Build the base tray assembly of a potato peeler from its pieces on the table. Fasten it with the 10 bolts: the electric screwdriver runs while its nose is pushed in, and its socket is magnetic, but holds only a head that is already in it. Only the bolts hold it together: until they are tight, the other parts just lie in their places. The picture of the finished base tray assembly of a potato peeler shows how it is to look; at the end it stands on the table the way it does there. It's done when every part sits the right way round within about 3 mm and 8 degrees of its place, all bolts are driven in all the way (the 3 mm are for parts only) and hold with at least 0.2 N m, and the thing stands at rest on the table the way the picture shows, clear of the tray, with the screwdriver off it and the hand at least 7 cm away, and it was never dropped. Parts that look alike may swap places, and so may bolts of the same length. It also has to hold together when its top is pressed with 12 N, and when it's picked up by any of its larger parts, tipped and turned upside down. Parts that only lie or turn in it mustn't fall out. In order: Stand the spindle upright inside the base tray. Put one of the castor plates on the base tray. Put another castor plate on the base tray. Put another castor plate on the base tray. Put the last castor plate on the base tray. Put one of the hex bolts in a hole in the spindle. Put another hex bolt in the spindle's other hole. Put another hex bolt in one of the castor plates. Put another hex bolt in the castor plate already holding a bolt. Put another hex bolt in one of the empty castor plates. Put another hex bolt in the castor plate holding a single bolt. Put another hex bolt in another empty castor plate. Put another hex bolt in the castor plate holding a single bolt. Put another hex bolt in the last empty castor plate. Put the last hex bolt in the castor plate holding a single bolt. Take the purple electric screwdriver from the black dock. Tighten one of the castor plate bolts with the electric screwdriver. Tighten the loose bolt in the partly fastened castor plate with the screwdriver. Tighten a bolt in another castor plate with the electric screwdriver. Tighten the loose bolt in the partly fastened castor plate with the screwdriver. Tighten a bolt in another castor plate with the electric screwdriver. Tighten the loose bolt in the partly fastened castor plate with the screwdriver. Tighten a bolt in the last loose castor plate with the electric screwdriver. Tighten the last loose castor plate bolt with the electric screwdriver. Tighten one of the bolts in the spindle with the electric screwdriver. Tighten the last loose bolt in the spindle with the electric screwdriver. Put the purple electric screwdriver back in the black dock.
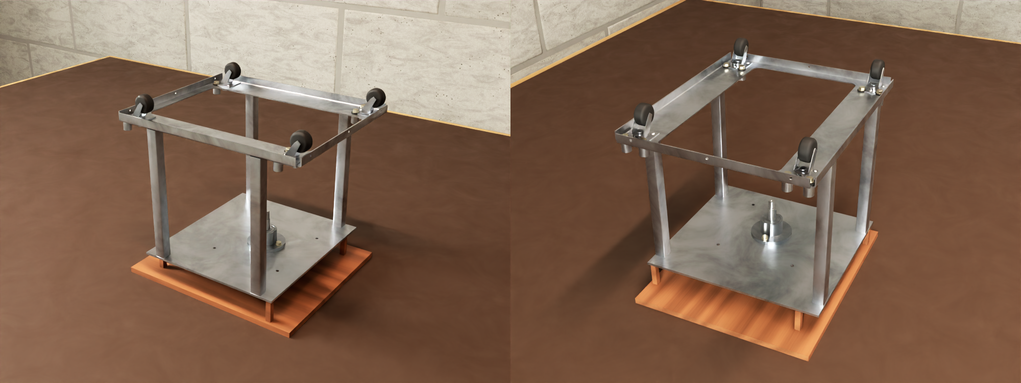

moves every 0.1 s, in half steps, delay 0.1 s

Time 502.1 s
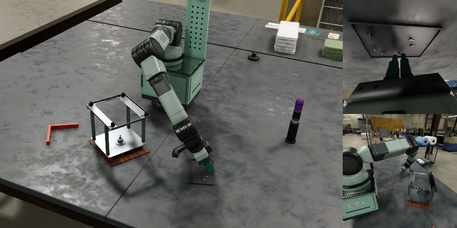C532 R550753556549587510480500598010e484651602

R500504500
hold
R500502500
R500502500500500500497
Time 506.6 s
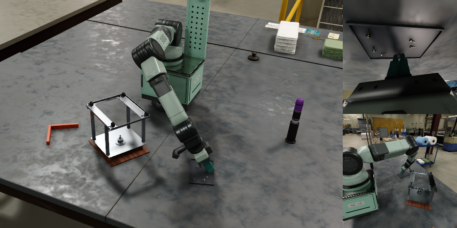C532 R550754557549587510480500598006e484652602

R510488503501508522500
R515492504500514537500
R518496504498518548500
R518500504497522554500
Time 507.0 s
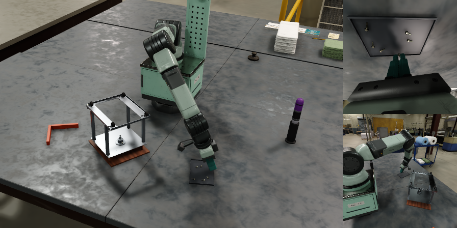C532 R552752557531595507488497599006e495644602

R517506503495524555500
R514508502495520548500
R512508503495516538500
R507508503496510525500
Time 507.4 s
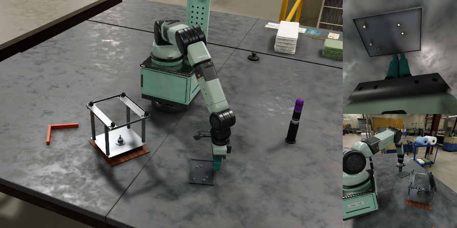C532 R555753558497600502504498600006e524637606

R506506501497504512500
R503504500499502506500
R500502500
hold
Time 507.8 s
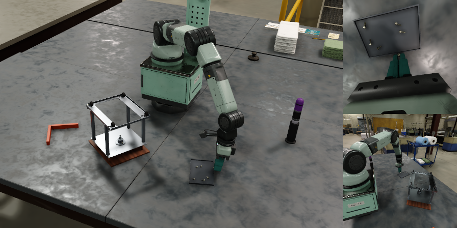C532 R556754558488599500508501600006e533639608

hold
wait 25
R501504502502498499500
R501506502503498500500
R501506502
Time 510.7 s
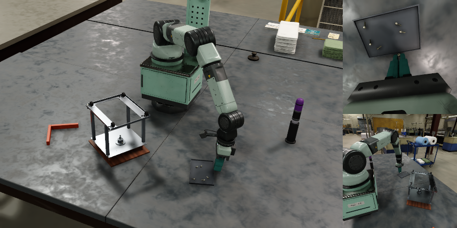C532 R556754558488599501508500600006e533639608

hold
R498502501
R498504501
hold
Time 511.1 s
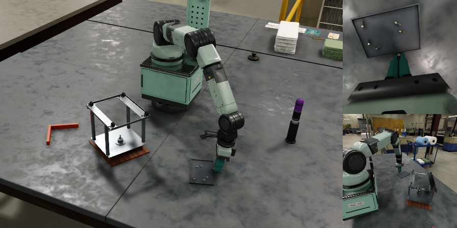C532 R556755558488599502507499600006e533640608

hold
hold
R500502500
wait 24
R500500500500500500514
R500500500500500500504
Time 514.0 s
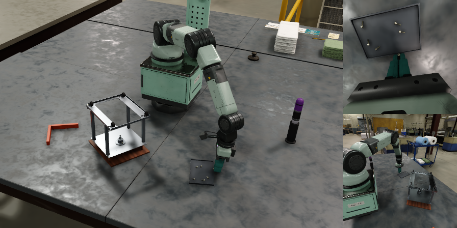C532 R556756558488599502507499600006e533641608

hold
R500500500500500500497
hold
hold
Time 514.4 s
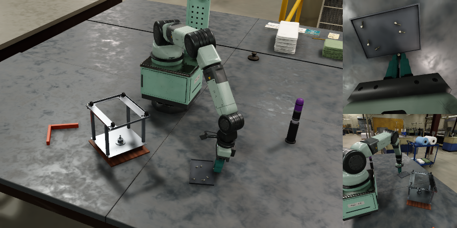C532 R556756558488599502507499600014e533641608

R500500500500500500497
hold
hold
hold
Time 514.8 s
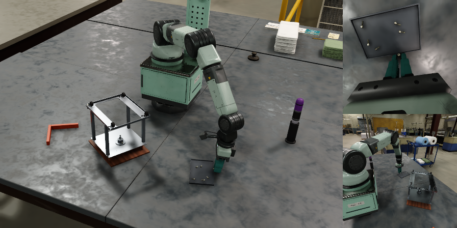C532 R556756558488599502507499600012e533641608

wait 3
R500500500500500500503
hold
hold
R500500500500500500497
hold
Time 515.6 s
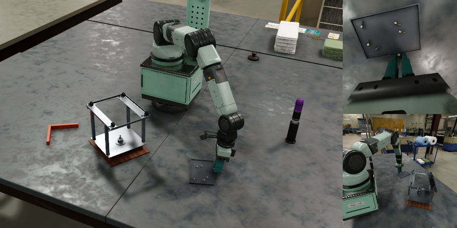C532 R556756558488599502507499600015e533641608

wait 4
R500500500500500500503
hold
hold
R500500500500500500497
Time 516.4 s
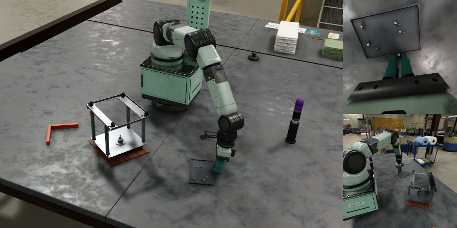C532 R556756558488599502507499600015e533641608

hold
hold
hold
hold
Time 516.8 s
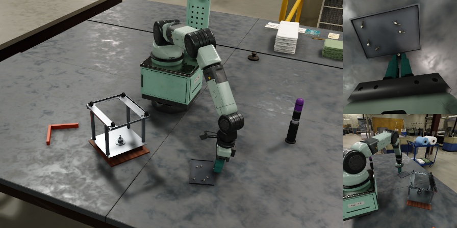C532 R556756558488599502507499600012e533641608

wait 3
R500500500500500500503
R500500500500500497500
R500498500499500496497
R500496500500500490500
R502494499499500481500
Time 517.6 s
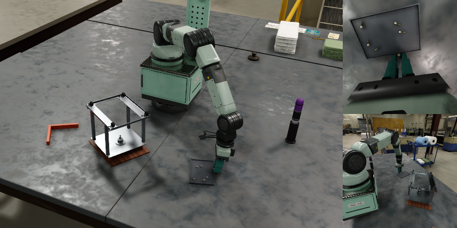C532 R556756558489599502507499600015e532640608

R499494498500500468500
R500492500497500455500
R498492501496502444500
R501490502497500441500
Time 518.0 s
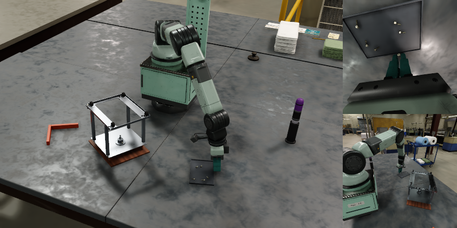C532 R556754558516599500507499600009e518637605

R497490500497500441500
R499490498496500446500
R497492500497502455500
R497494500498500467500
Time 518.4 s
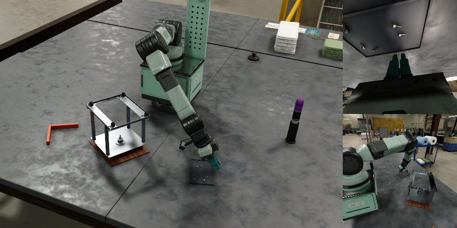C532 R556752559553585498507499600009e487645603

R499496498498500480500
hold
R501500502500500497500
hold
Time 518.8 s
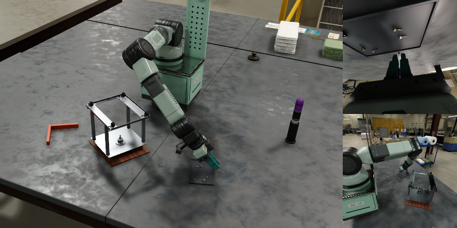C532 R556752558563578497507499600009e475653605

hold
R499500498
hold
R500500500
hold
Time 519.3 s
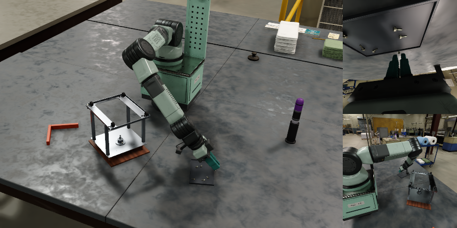C532 R556752558563578497507499600009e475654605

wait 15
R500502500498502501500
R500504500496502501500
R500504500497502500500
hold
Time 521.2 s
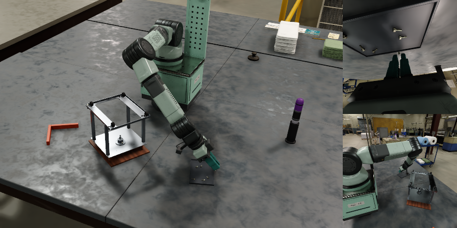C532 R556752558563578495508500600009e475653605

R501502502
hold
R500502500
hold
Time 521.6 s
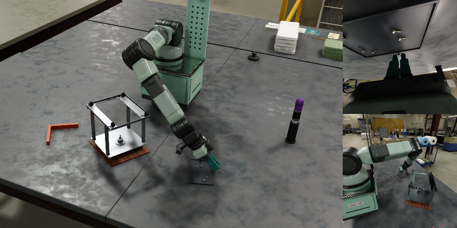C532 R556753559563578495508500600009e474654605

R500502500
R500502500500500500497
hold
hold
hold
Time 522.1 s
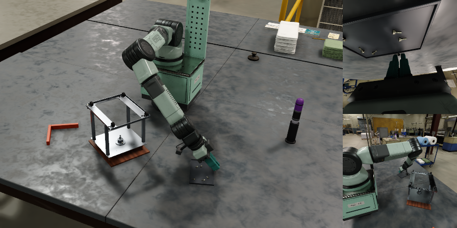C532 R556753559563578495508500600008e474654605

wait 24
R500496500
R498492501
R492482506506506501500
R481470511511516502500
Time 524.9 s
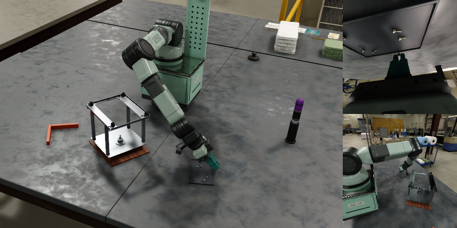C532 R556752559563578495508500600006e474653605

R465458520521528505500
R451450531532542507500
R442448539540552508500
R434446545543560509500
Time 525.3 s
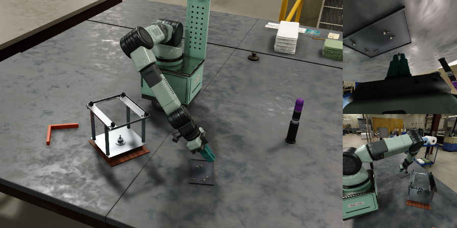C532 R550745562560580494523489597006e472640608

R429444548546566509500
R429448548546568509500
R429450548543568509500
R429452548541568510500
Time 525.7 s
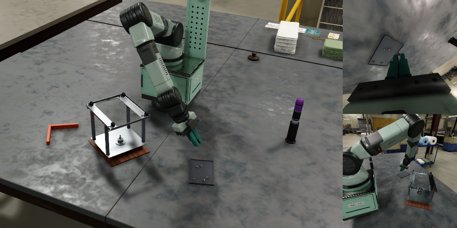C532 R536734571552585495563465569006e472619617

R430450550541572510500
R433452551539572509500
R428450551537576510500
R429452548535574512500
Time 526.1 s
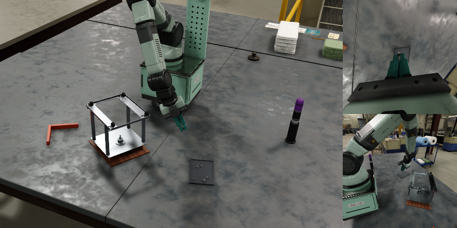C532 R520722583543590495590458508006e476602628

R429452548533576511500
R426450551531578512500
R426452551530578511500
R424454552528582512500
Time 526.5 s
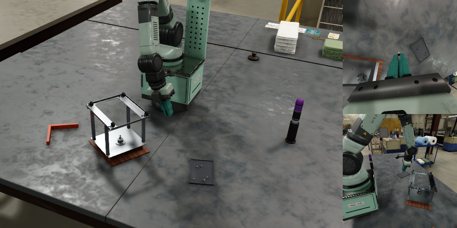C532 R506713592534594496584467456006e483588641

R426462551525582511500
R424466555524584513500
R424472555522584514500
R421478554520586515500
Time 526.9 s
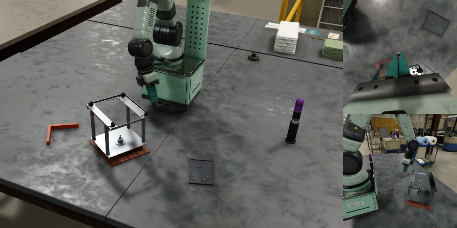C532 R490704603525597497545486412006e490580653

R421482551518586514500
R421486554515586514500
R422492553512586513500
R424500552509586513500
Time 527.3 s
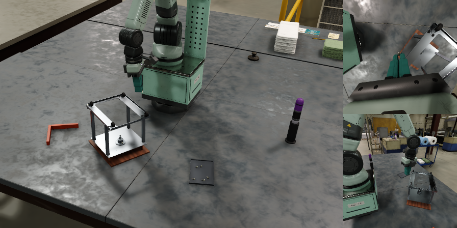C532 R474699615513599498484500401006e493577660

R432510546507578513500
R442520539505564511500
R458530530504548509500
R474534519503528508500
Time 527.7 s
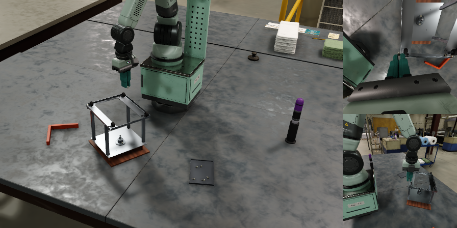C532 R458700626503600499428502431006e492576661

R489530508501514504500
R497522502
R498512501
hold
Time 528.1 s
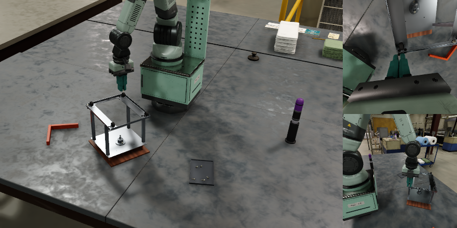C532 R454706629500600500418500442006e489579655

hold
R502500499
hold
hold
